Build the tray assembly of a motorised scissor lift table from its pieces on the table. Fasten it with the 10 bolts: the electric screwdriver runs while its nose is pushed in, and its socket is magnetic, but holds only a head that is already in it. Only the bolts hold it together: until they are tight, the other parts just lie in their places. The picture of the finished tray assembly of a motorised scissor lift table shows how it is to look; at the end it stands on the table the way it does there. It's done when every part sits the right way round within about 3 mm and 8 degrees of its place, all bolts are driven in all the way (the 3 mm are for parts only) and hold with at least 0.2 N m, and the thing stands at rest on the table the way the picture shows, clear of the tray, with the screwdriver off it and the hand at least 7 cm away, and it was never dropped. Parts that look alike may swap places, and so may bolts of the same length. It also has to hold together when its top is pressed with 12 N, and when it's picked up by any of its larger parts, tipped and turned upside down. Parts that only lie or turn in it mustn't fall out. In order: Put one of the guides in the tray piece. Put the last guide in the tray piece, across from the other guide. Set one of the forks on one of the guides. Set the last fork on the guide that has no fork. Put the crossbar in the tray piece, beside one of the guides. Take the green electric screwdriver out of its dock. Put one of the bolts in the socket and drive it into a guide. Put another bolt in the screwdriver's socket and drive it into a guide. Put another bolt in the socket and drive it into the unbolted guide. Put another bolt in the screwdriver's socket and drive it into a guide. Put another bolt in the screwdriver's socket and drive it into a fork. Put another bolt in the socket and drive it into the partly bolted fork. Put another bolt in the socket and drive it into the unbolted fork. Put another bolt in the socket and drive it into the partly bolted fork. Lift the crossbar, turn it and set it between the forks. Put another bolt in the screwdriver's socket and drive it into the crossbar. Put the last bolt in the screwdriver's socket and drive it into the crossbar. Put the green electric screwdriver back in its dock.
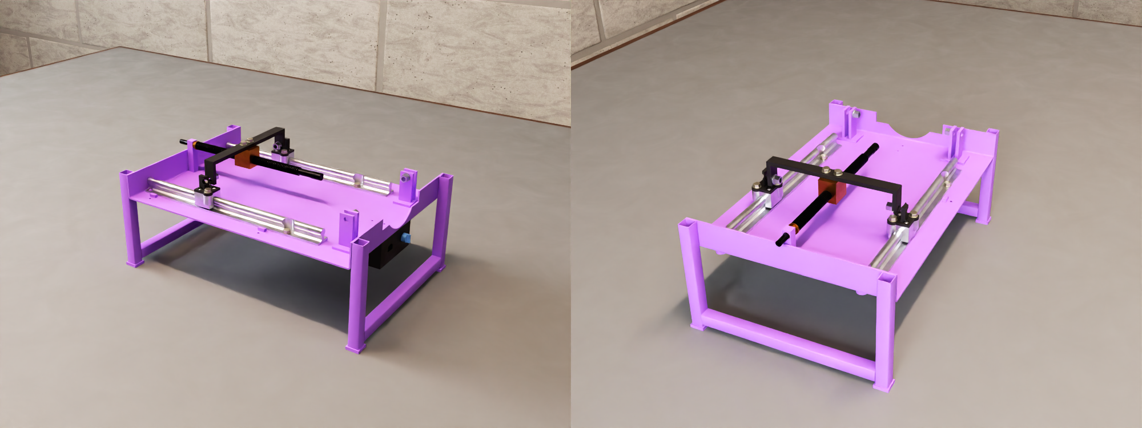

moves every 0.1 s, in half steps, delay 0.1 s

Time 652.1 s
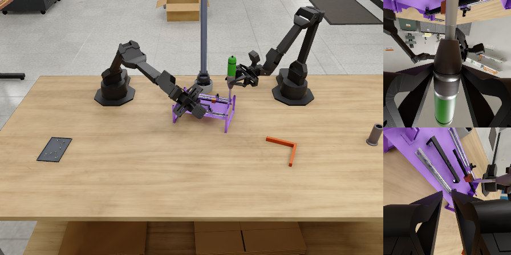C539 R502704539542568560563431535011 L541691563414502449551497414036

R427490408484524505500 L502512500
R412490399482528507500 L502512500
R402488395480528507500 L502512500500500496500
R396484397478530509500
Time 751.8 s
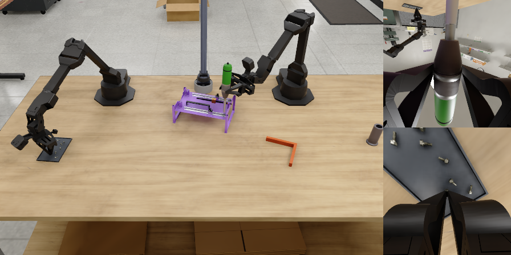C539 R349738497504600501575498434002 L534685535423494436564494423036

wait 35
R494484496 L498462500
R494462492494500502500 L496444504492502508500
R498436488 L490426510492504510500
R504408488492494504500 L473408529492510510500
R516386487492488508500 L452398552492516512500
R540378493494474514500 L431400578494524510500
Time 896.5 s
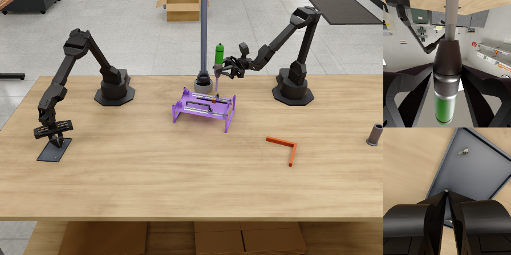C539 R356738509504600502408504460002 L526681572408493462539495408036

hold
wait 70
R500482492496500502500 L498464500
R498460490494500502500 L496444502496500510500
R500434488494498502500 L486430504496502510500
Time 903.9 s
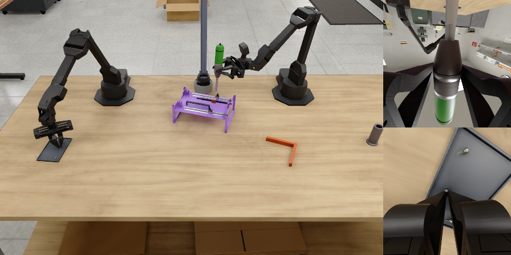C539 R356738509504600502408504461002 L526681572408493462539495408036

R506408492494490504500 L464420507496506510500
R518390499492478508500 L442418514498508506500
R541394517496458514500 L423414521500512506500
R561406534503438518500 L415412525500512504500
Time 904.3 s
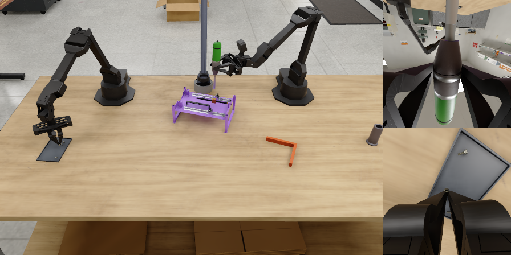C539 R357729510503600503411504455002 L520676573407495464536496407036

R578420553509420522500 L417416527500512504500
R582426565511410524500 L431424524500510504500
R576428571511408526500 L447432520500508506500
R569432574513408528500 L463444515
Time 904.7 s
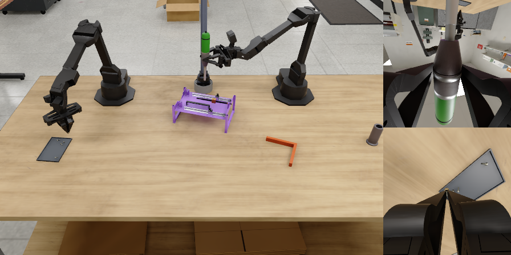C539 R369719518490599508439500421002 L508667577405497470530497405036

R559438574513408528500 L476454509
R551442572515406528500 L488458504
R542448569515406528500 L498456500
R538452561515408530500 L502456498496500510500
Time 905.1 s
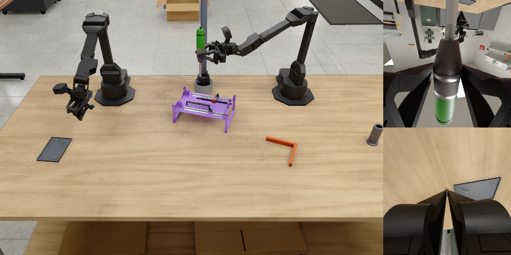C539 R379712530472596507488504401002 L505665579404498471529497404036

R534456551515408530500 L504454498
R533458543515408530500
R531462533515408532500
R533464523515408532500
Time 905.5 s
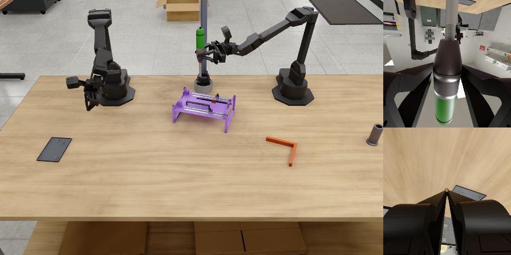C539 R385707538457590498539517409002 L505665578404498472528497404036

R534468513515410534500 L504454500
R536468507515410534500
R540468501515410535500
R544468496515410537500
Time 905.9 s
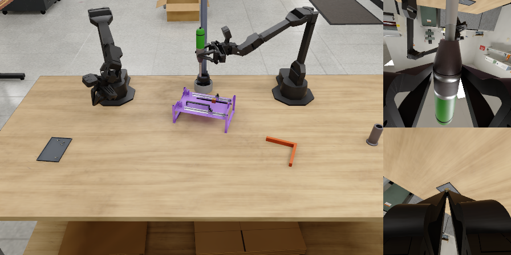C539 R391703540446582482574536442002 L505665578404498472528497404036

R550466492513410540500
R554466492511412540500
R556466492511412542500
R558466494510412544500
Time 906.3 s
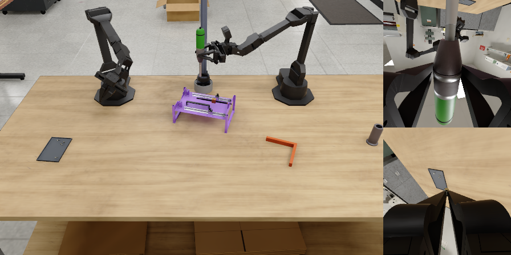C539 R399699540443573462581557488002 L505665578404498472528497404036

R560464496510414546500
R564464498508414548500
R568462502506416550500
R570462504504416552500
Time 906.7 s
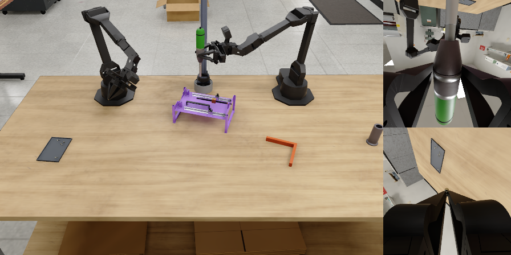C539 R408696540448564444563573525002 L505665578404498472528497404036

R572462508502418554500
R574462511498418554500
R581464513494420556500
R587466517492422558500
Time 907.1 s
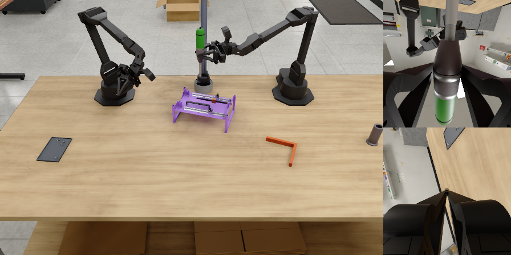C539 R419692541461553424520585549002 L505665578404498472528497404036

R595472521490422562500
R603476526486424563500
R611480530482424563500
R621484536478426563500
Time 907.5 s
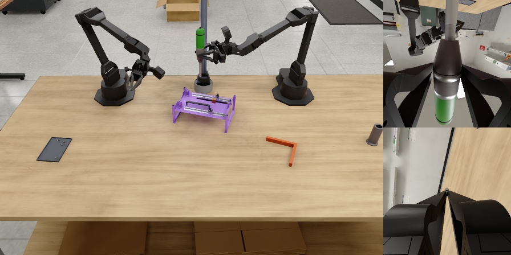C539 R436687545485538409463583541002 L505665578404498472528497404036

R630488544474426563500
R636492555472428559500
R638496563470432555500
R639500573468434551500
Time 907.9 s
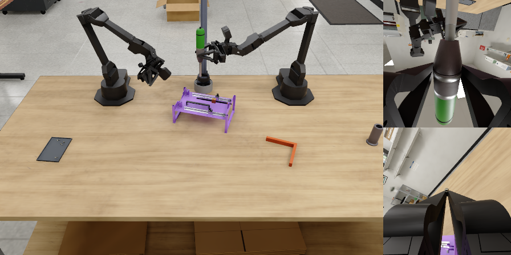C539 R456686552512525404425566508002 L505665578404498472528497404036

R635506579468438547500
R633508587467440543500
R625512594467440539500
R615516600467442535500
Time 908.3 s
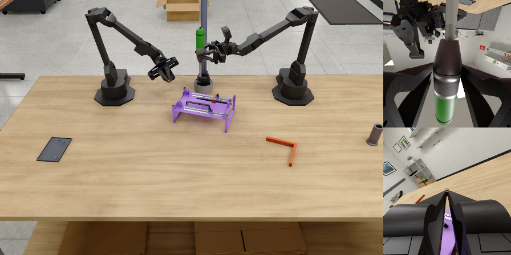C539 R476689564538516409413540471002 L505665578404498472528497404036

R606520602467444533500
R595520599469450529500
R589518583473456523500
R582512555479466517500
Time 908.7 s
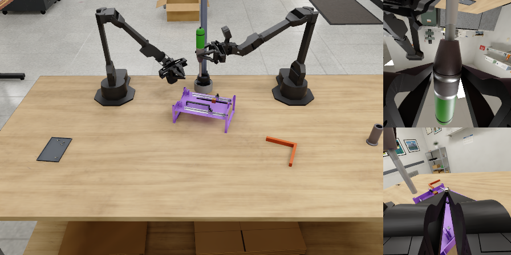C539 R491694580561512422421515441002 L505665578404498472528497404036

R577502517486478508500
R570494488492488502500
R555488468
R541486467
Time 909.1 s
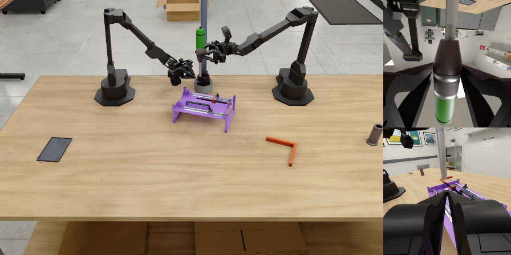C539 R502696583569511429428505431002 L505665578404498472528497404036

R527486479
hold
R510484500
R504484502
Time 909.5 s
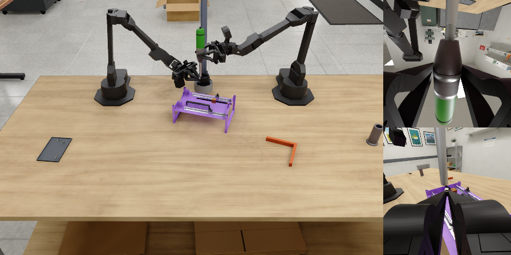C539 R506696580569511429428505431002 L505665578404498472528497404036

hold
hold
hold
hold
hold
hold
hold
hold
hold
hold
hold
hold
hold
hold
hold
hold
hold
R504484500
L504456500
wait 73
L502468498496500508500
L498480496498498506500
L496484496
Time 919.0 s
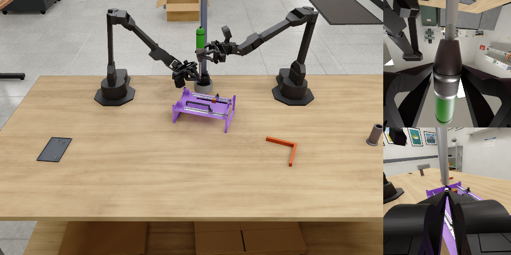C539 R506696580570511429428505430002 L505665578404498472529497404036

hold
L498472500
L502462502
L502458502496500510500
hold
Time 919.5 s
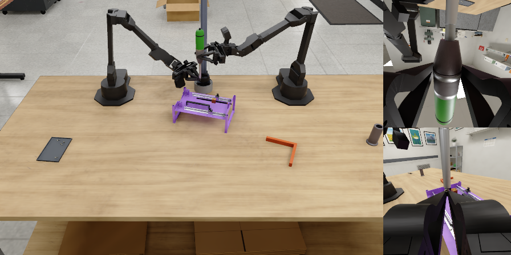C539 R506696580570511429428505430002 L504667578404499471529497404036

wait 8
L504454504
L506446504496502512500
L508442506496502514500
hold
L508444502
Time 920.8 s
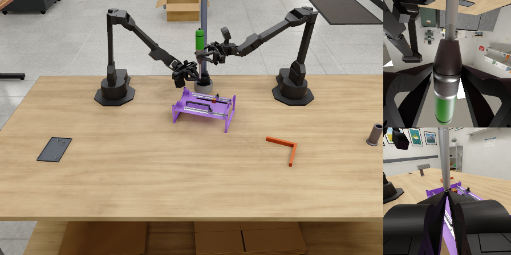C539 R506696580570511429428505430002 L504667578404499471529497404036

L506450502494500512500
L504456500
L504456500496500510500
L504458500496500510500
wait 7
L504460500
L500468500496500508500
R504482500 L496480502496502504500
R504470500498500492500 L492498502496502500500
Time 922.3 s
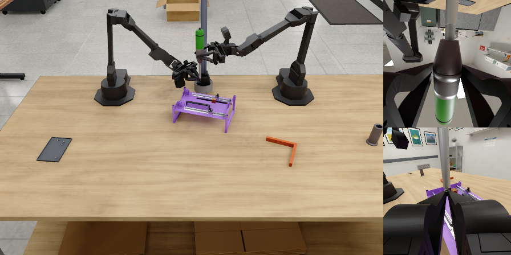C539 R506696580570511429428505430002 L504666578404498472529497404036

R506460502496498488500 L492516502496502494500
R508456502 L494514502496502494500
R508454502496498486500 L496512502
L496510500
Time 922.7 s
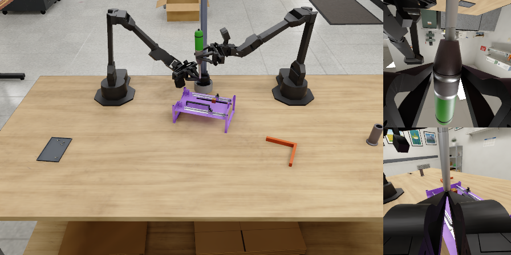C539 R506696579569511429428505431002 L504668579404500473527494404036

R508456504 L498504500
R506466504496498492500 L498492500502500502500
R506474506496498494500 L498480498500500506500
R504476506 L498478500
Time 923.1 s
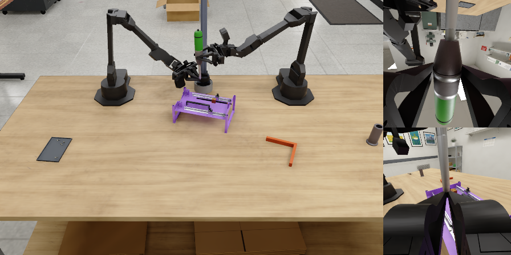C539 R506696579569511429428506431001 L503668579404500473527493404036

L498478500502500508500
hold
R506474506
hold
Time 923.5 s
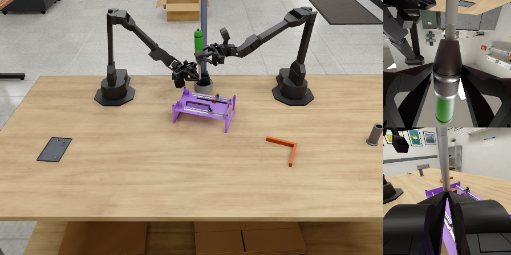C539 R505696579569511428428505431001 L503668578404499473527493404036

hold
hold
hold
hold
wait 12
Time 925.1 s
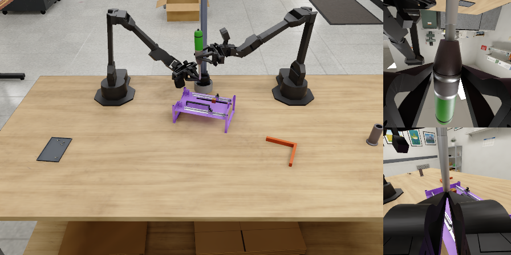C539 R505696579569511428428505431001 L503668578404499473527493404036

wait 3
R508474506498498494500
R506478504 L500466502500500508500
R504482502500500496500 L504440502496500512500
R504484500 L506428504
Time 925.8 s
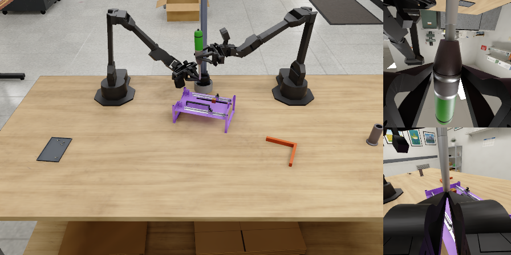C539 R505696579569511428428505431001 L503668578404499473527493404036

L506422504
R504484500 L508420504495500516500
hold
L506436504496500514500
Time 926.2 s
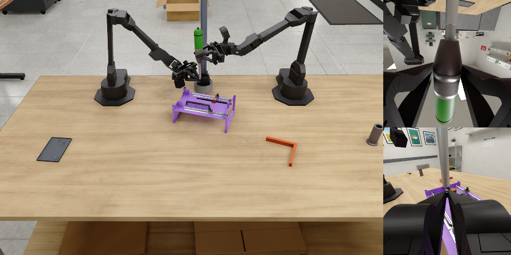C539 R505696579569511428428505431002 L503666578404500472527493404036

L504448504
L502450502496500512500
L502452504
L502452504
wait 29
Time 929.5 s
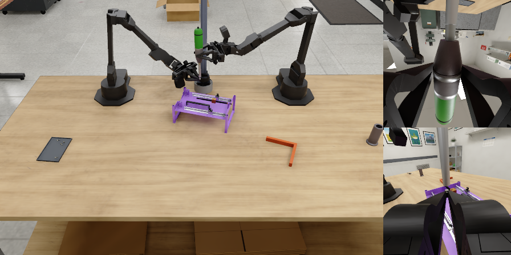C539 R505696579569511428428505431002 L503666578404499472528493404036

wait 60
R502486500
hold
hold
hold
R494484508
R481482519
R463478527502502494500
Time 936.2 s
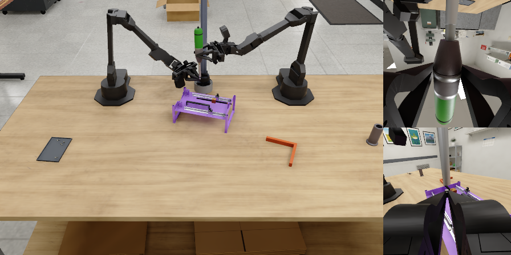C539 R505696579569511428428505431002 L503665578404499472528493404036

R445470528504506490500
R430462502508516486500
R421458467513528480500
R414452431521538473500
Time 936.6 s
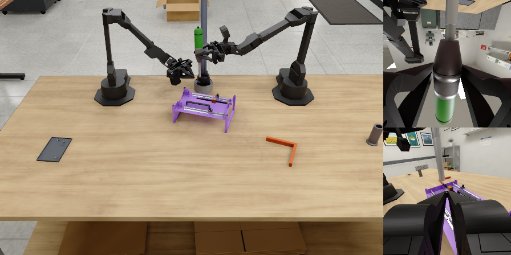C539 R496694582565511425424510436002 L503665578404499472528493404036

R407448407525546467500
R398448397527552465500
R392452398527554463500
R385456406527554459500
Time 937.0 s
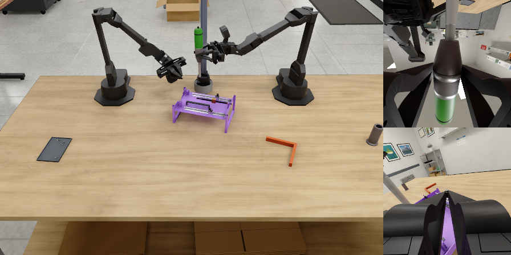C539 R483689569548514413414528457002 L503665578404499472528493404036

R379462412527554457500
R373466418524556455500
R369472422524558453500
R367478428524562447500
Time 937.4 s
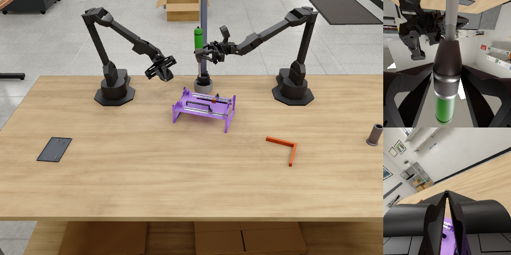C539 R465684555524520405415551489002 L503665578404499472528493404036

R368482432524566441500
R370488440522570437500
R376494446518572433500
R386500452514574433500
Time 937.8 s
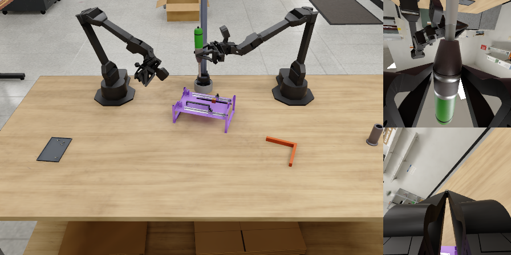C539 R441684543493532406442576530002 L503665578404499472528493404036

R392508456510576438500
R399514459508576440500
R405516463504578440500
R409518469498580440500
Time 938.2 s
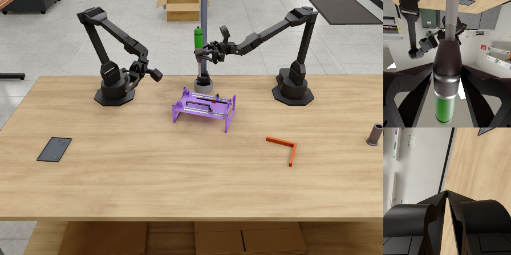C539 R424688536467544417488586550002 L503665578404499472528493404036

R411516473494580442500
R413516479492580444500
R413516481490582446500
R415516485486584448500
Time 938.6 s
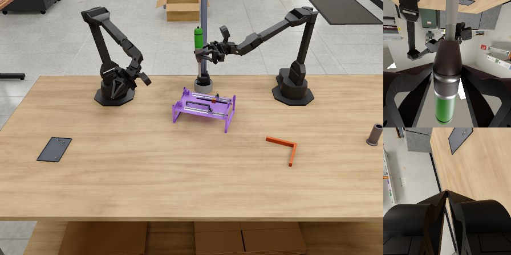C539 R409692533449556435536583542002 L503665578404499472528493404036

R416518487484584451500
R420518491480584453500
R422516493480584455500
R426516491479586457500
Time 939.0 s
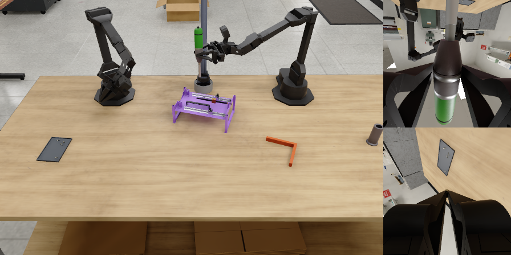C539 R397696532440565454567573514002 L503665578404499472528493404036

R430516488477586459500
R433518484475588461500
R439522476475588461500
R439526468473588463500
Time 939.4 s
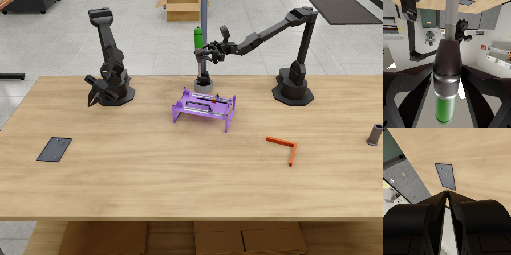C539 R385701531439576478577552464002 L503665578404499472528493404036

R439530458473588465500
R436534448471588467500
R434538438471586469500
R428544432469588469500
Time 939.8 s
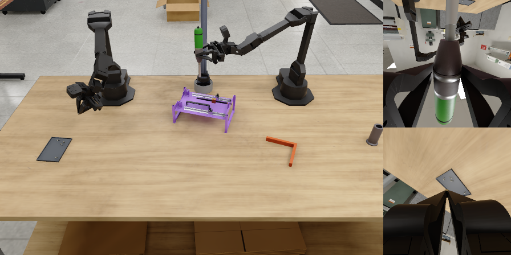C539 R375707524447585496556531423002 L503665578404499472528493404036

R421550427469588471500
R415554427469588473500
R412556429471584475500
R418552439473574479500
